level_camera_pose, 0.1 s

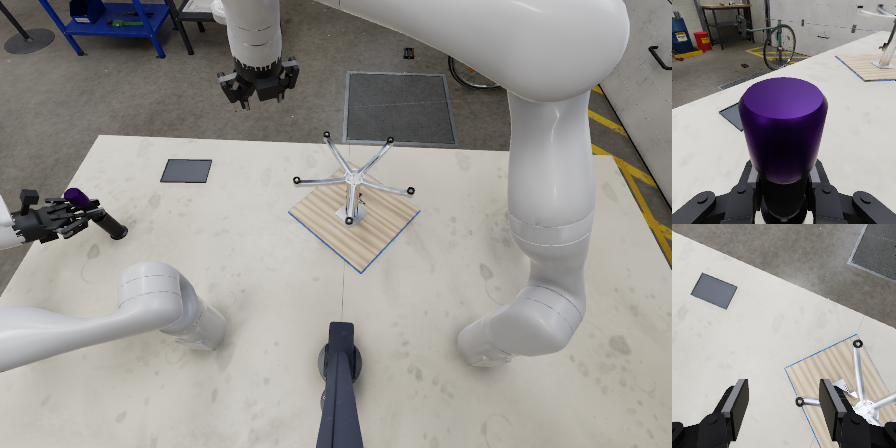R -143 401 522, -17 91 37, 93 1 38, 58. L -636 683 448, 69 37 62, 67 0 -74, 30. Camera 1570, 0 86 51, 100 0 0
R464600381483591537593501538058 L341671362569537562567500426030

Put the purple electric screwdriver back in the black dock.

L341672362569537562567501426000
